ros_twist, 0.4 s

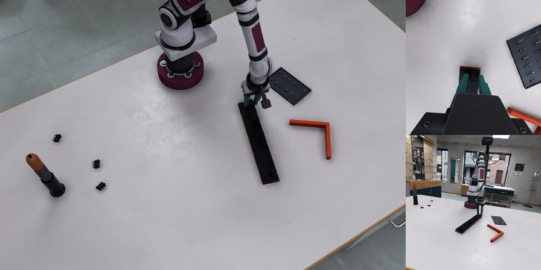R 267 130 35, -16 6 -98, 31 95 1, 23. Camera 888 -409 1184, -44 25 -86, 50 86 -1

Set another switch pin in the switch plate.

twist: {linear: {x: 0.000, y: 0.000, z: -0.008}, angular: {x: 0.00, y: 0.00, z: 0.00}}
gripper: {position: 0.021}
